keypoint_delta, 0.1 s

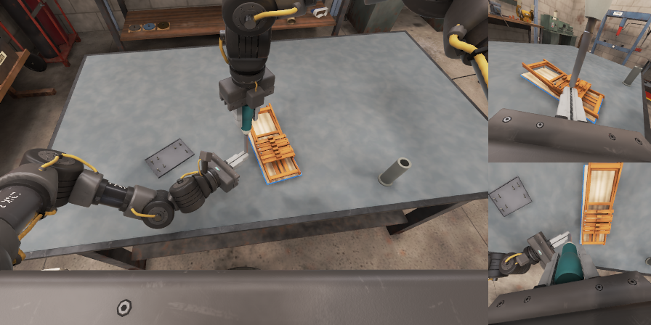R 6 422 392, 0 100 2, 87 -1 50, 35. L -2 584 387, 70 18 70, 71 0 -71, 2. Base. Head 0 58. Camera 682, 0 85 53, 100 0 0

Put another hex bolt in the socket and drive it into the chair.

R500499500530500517470501482 L500499499497500504503500497 B500500500
